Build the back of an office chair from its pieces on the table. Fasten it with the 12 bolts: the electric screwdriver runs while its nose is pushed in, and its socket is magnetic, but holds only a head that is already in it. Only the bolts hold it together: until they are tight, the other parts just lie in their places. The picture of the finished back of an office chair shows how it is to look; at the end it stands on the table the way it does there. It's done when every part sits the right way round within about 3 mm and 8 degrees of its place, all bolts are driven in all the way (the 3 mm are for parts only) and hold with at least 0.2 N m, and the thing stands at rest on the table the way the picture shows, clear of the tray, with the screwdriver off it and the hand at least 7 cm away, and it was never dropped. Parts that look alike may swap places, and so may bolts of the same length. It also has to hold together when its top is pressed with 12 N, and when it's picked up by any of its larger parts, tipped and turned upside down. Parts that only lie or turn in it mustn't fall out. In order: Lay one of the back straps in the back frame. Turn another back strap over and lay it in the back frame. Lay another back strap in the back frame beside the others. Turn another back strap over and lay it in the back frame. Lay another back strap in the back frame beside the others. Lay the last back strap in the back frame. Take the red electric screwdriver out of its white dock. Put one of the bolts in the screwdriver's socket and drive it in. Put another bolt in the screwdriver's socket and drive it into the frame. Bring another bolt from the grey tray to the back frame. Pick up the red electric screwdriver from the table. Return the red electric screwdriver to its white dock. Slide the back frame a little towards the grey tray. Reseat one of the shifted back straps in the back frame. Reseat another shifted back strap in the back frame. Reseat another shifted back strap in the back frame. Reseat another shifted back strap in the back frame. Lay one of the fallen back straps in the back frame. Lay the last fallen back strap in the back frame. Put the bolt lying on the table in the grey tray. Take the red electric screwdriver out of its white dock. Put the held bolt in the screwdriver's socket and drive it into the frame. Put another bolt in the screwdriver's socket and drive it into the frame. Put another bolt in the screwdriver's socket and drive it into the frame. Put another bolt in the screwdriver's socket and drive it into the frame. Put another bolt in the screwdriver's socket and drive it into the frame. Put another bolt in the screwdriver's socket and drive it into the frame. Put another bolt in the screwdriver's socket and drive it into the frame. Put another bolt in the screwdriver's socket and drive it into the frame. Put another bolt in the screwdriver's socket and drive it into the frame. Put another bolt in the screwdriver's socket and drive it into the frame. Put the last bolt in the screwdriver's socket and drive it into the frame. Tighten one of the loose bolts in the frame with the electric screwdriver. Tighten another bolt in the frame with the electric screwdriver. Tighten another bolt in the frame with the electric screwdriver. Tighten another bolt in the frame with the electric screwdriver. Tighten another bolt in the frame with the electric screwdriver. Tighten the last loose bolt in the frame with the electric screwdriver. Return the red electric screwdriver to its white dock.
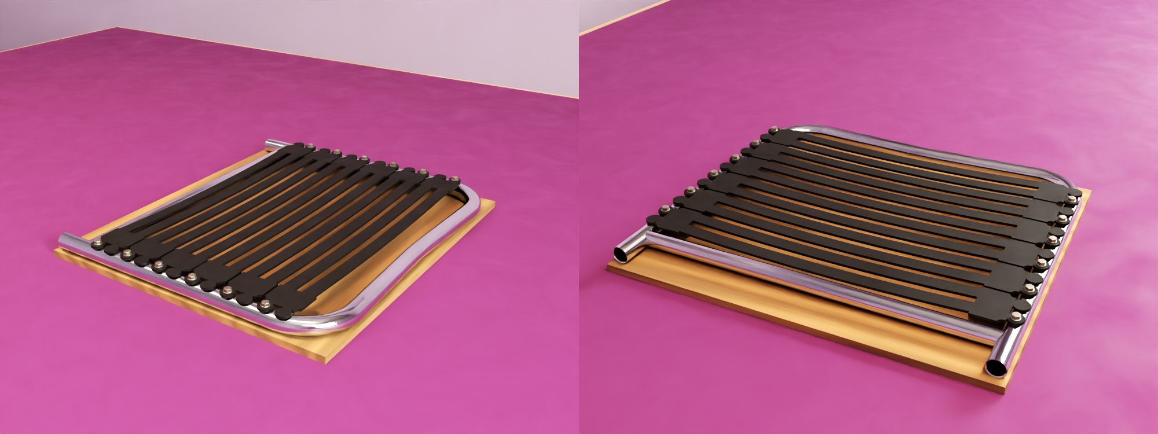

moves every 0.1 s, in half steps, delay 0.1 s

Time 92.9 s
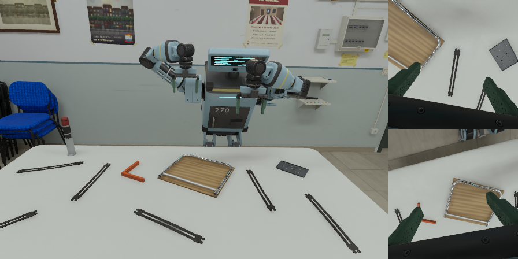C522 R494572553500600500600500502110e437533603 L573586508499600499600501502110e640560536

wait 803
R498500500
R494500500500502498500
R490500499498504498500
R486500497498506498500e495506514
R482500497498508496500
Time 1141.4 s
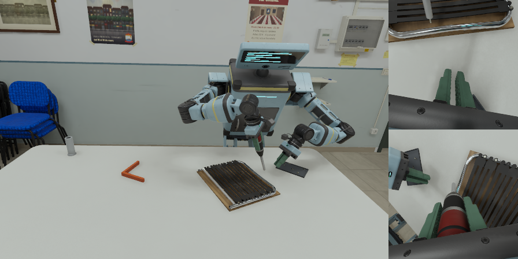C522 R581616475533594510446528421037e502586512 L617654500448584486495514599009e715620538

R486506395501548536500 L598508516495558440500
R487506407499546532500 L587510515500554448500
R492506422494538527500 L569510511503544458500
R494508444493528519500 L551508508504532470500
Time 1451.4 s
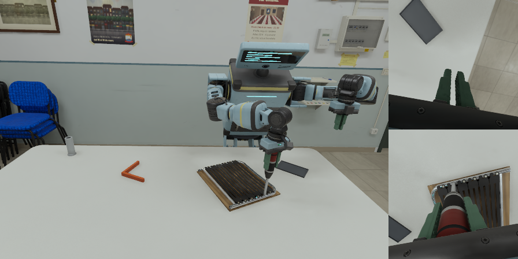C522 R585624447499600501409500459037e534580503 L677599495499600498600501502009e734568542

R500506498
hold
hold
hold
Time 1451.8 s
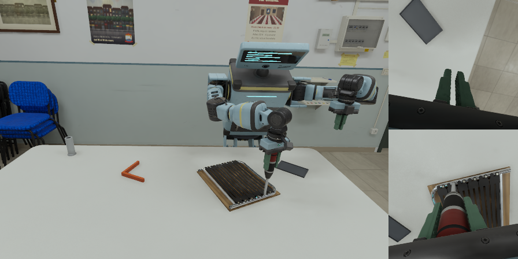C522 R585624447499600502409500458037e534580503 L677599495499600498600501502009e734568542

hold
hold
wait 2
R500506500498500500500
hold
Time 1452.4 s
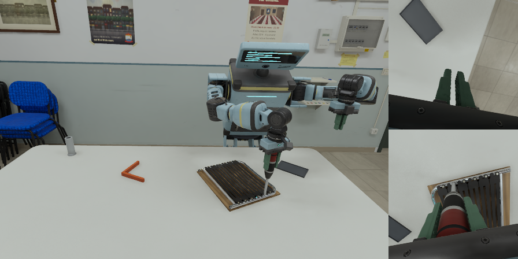C522 R585624447499600502409500459037e534580503 L677599495499600498600501502009e734568542

hold
hold
R500504498
R500500498
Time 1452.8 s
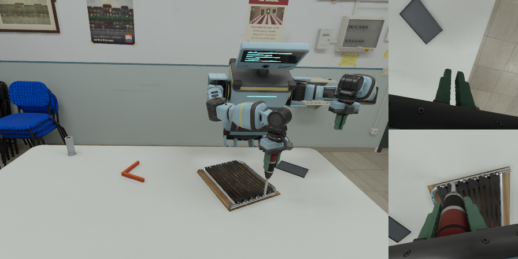C522 R585624447499600501409500459037e533580503 L677599495499600498600501502009e734568542

R500498500
R500498500500496500500
R500498500500494500500
R500498500500494500500
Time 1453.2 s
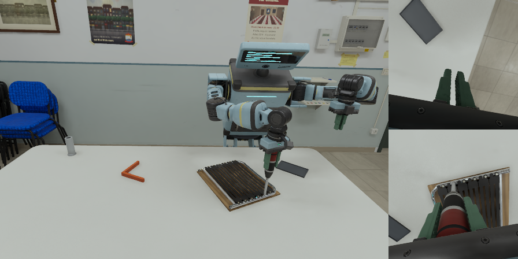C522 R585624447499600501410500457037e533579503 L677599495499600498600501502009e734568542

R500496500
R500490500
R500486500
R500486500
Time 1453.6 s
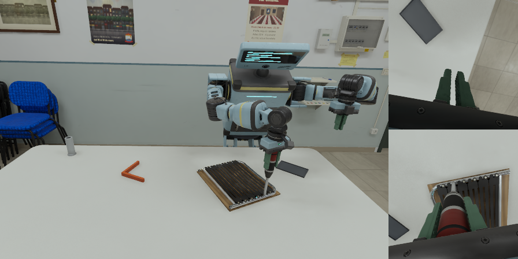C522 R585623447499600501410500456037e533579503 L677599495499600498600501502009e734568542

hold
hold
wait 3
R500494500
R502490500
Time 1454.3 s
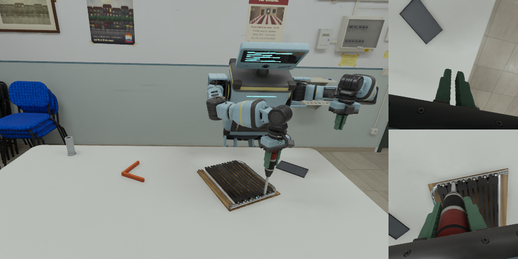C522 R585622447499600501410500456037e533579503 L677599495499600498600501502009e734568542

R502488502
R504490504
R509494509
R517496515500502498500
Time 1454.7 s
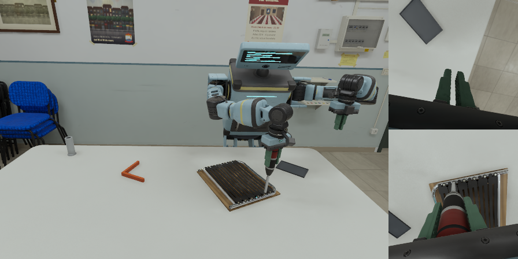C522 R585620447499600501410500456037e534578503 L677599495499600498600501502009e734568542

R524496518498504498500
R526496518498506500500
R523498516
R517498513502502500500
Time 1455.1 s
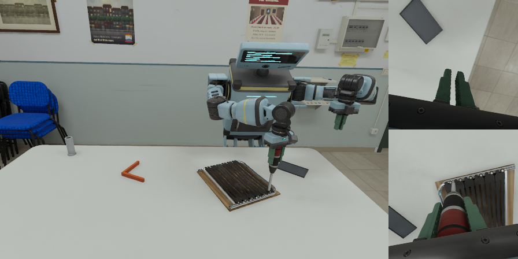C522 R590620451500600500409500459037e534578503 L677599495499600498600501502009e734568542

R509498507
hold
hold
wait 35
R500500498
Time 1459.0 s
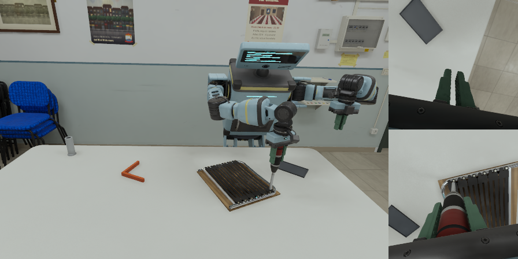C522 R592620452500600501409500459037e535578503 L677599495499600498600501502009e734568542

R499506492
R499510492
R500510494
R500508496498500500500
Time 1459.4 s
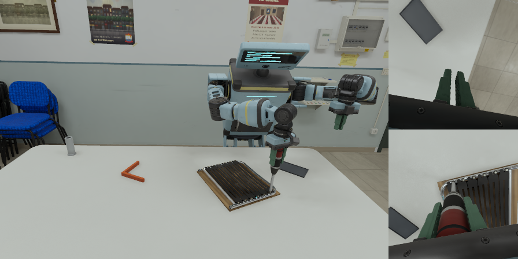C522 R592622451500600501409500459037e536579503 L677599495499600498600501502009e734568542

R500504500
R500504500
hold
hold
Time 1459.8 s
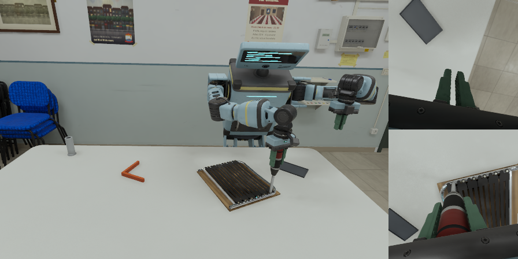C522 R592623451500600500409500459037e536579503 L677599495499600498600501502009e734568542

hold
hold
hold
R500502500
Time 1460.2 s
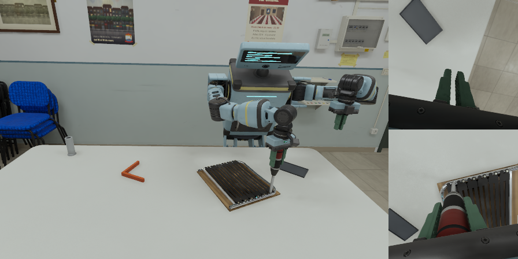C522 R592623451500600500409500459037e536580503 L677599495499600498600501502009e734568542

R502500500
R502498500
hold
R502498502
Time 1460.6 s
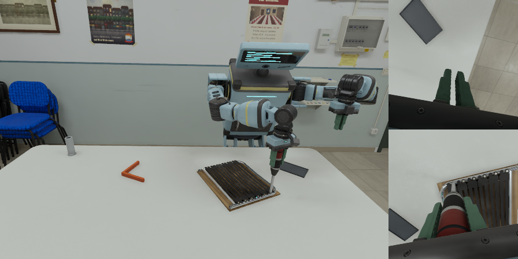C522 R592623451500600500409500459037e536579503 L677599495499600498600501502009e734568542

R504498502
R502500500
R500498498
hold
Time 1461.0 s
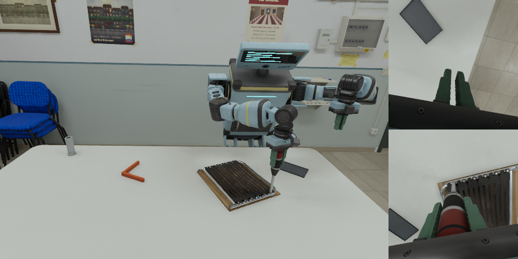C522 R592623451500600500409500459037e536579503 L677599495499600498600501502009e734568542

hold
hold
hold
hold
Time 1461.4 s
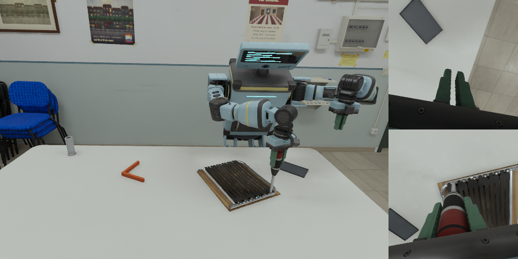C522 R592623451500600500409500459037e536579503 L677599495499600498600501502009e734568542

hold
hold
hold
hold
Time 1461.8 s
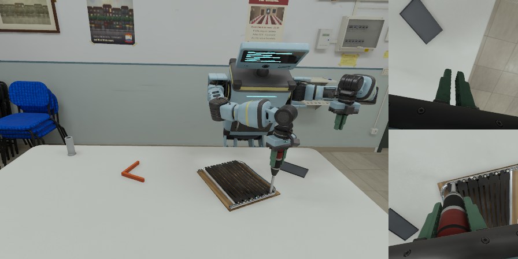C522 R592623451500600500409500459037e536579503 L677599495499600498600501502009e734568542

R498502500
R498506500
R498510500
R498510500
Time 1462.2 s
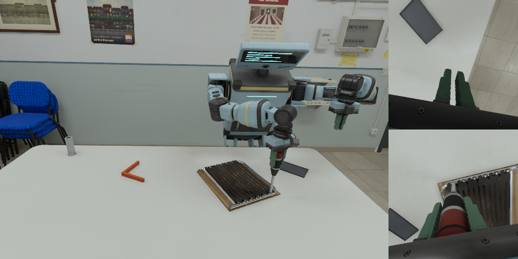C522 R592623451500600500409500459037e536580503 L677599495499600498600501502009e734568542

hold
hold
R498506498
hold
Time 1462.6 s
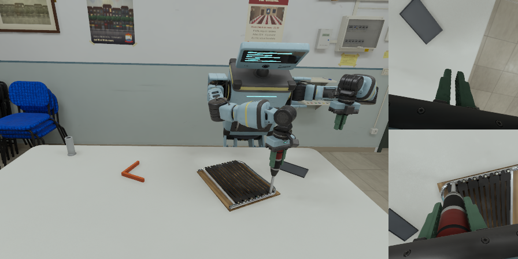C522 R592624451500600500409500459037e536580503 L677599495499600498600501502009e734568542

R500508500
hold
hold
R500508500
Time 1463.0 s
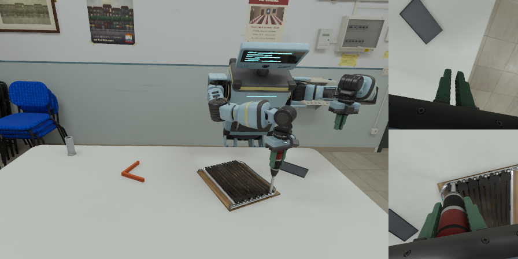C522 R592624451500600500409500459037e536580503 L677599495499600498600501502009e734568542

hold
hold
R498506498
hold
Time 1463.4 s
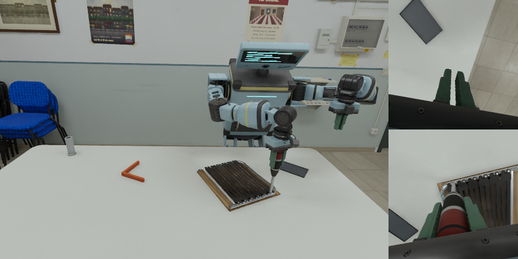C522 R592624451500600500409500459037e536580503 L677599495499600498600501502009e734568542

hold
hold
hold
hold
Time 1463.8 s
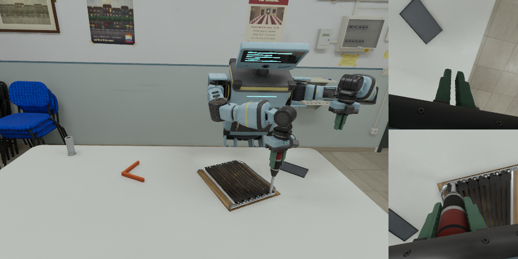C522 R592624451500600500409500458037e536580503 L677599495499600498600501502009e734568542

hold
hold
hold
hold
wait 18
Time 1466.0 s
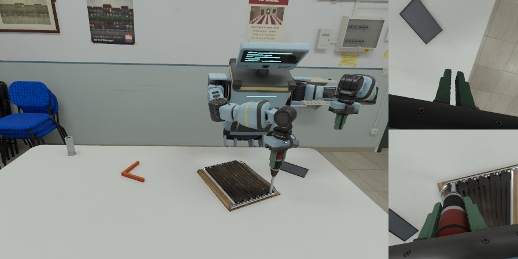C522 R592624451500600500409500459037e536580503 L677599495499600498600501502009e734568542

hold
hold
hold
hold
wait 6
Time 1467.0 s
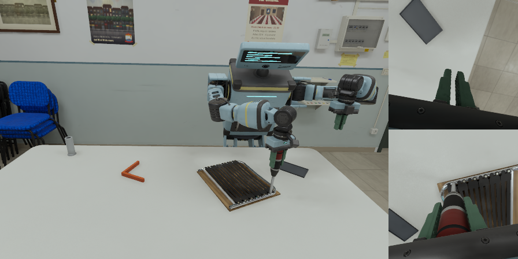C522 R592624451500600500409500459037e536580503 L677599495499600498600501502009e734568542

R498504500
R498500500
R498500500500498500500
R498500500500496500500
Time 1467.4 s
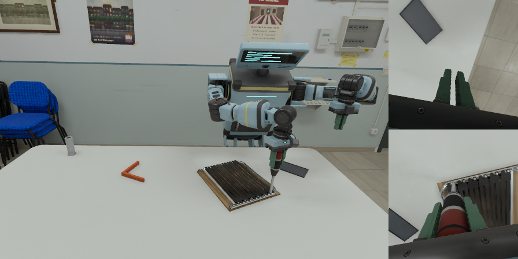C522 R592624451500600500409500459037e536580503 L677599495499600498600501502009e734568542

R500500500500494502500
R500496500
R500492500500498500500
R498488500
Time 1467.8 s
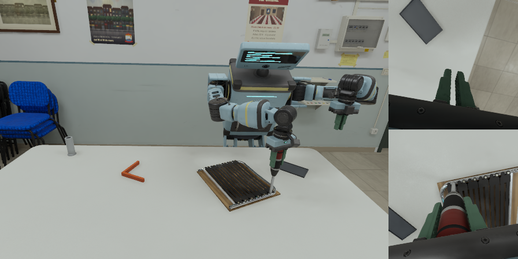C522 R592624451500600500410500456037e536580503 L677599495499600498600501502009e734568542

hold
hold
hold
hold
hold
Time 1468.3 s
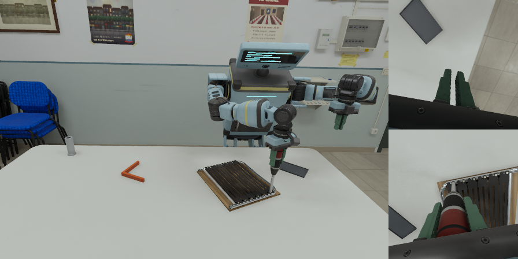C522 R592622451500600500410500456037e535579503 L677599495499600498600501502009e734568542

R500496502
R500494502
R500490500
R500488500
R498490500
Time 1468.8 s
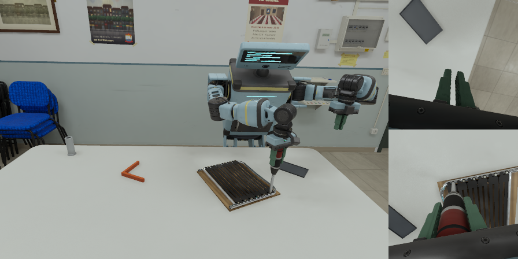C522 R592622451500600500410500456037e535579503 L677599495499600498600501502009e734568542

R488492503500502500500
R474492506500506500500
R455490514500512500500
R435486521502516500500
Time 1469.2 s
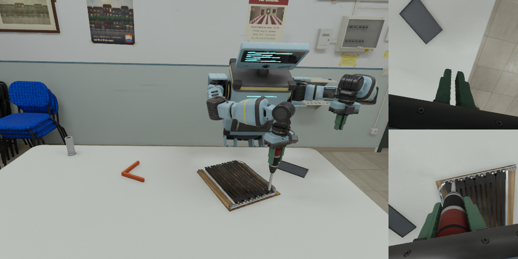C522 R589620452500600500410500457037e532578503 L677599495499600498600501502009e734568542

R420482522502520500500
R410478523500522502500e411482521
R402478526500522502500e406474530
R400478528502522500500
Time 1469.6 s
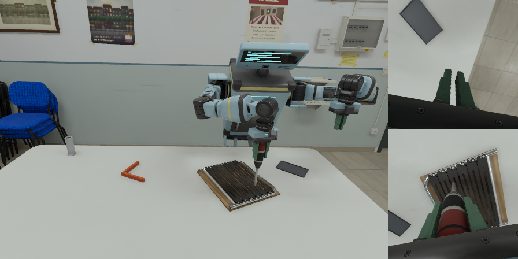C522 R572617456500600500404500471037e515577506 L677599495499600498600501502009e734569541

R402478528502524500500
R400482528502524500500
R402480526500524500500e423488546
R402482528500524500500e426474552
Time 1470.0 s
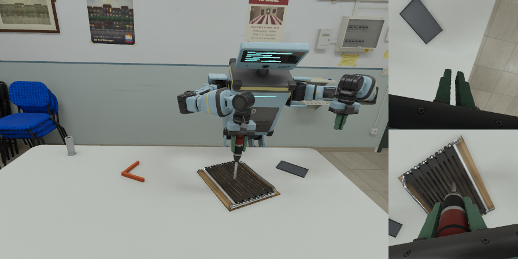C522 R550613462500600500401500488037e496576514 L677599495499600498600501502009e734568542

R406482528500522500500
R406480526500522500500
R404488526502524502500
R400488526500524500500
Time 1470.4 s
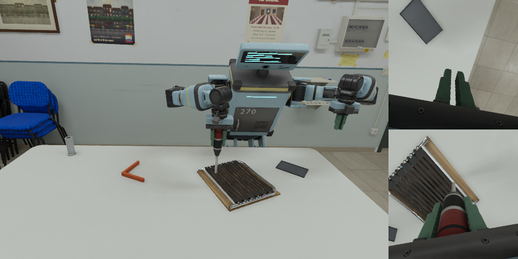C522 R529609468500600500400500506037e481572526 L677599495499600498600501502009e734569541

R400486526500522500500
R398484526500522500500e458492557
R398484526500524502500
R398484526500524500500
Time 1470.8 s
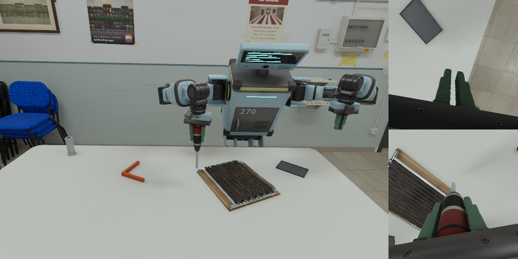C522 R506607474500600500403500524037e470572539 L677599495499600498600501502009e734568542

R400484528502522500500
R402480528500522500500
R404480526500524502500
R406482526500524502500
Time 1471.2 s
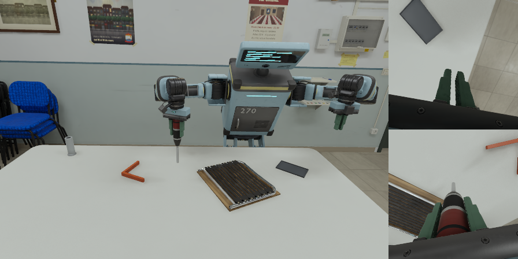C522 R483603480501600500409501541037e463572550 L677599495499600498600501502009e734568542

R408486525500524500500
R410486523500522500500
R404482524500522502500
R404480524500522502500
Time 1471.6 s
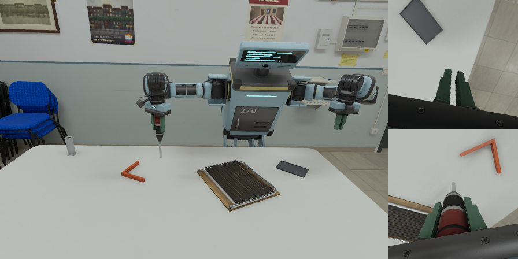C522 R463600485501600500418500557037e461572558 L677599495499600498600501502009e734568542

R416486523500520500500
R429490520500518500500
R453492514500512502500
R475494508500506502500
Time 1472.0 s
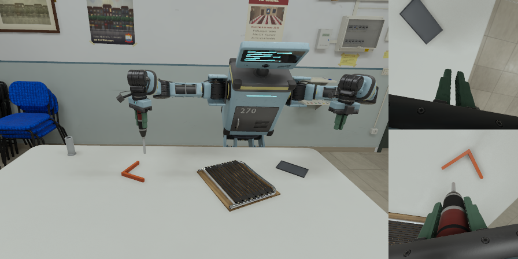C522 R443598490501600500427500569037e460571560 L677599495499600498600501502009e734568542

R490496503
R498498500500502500500
hold
hold
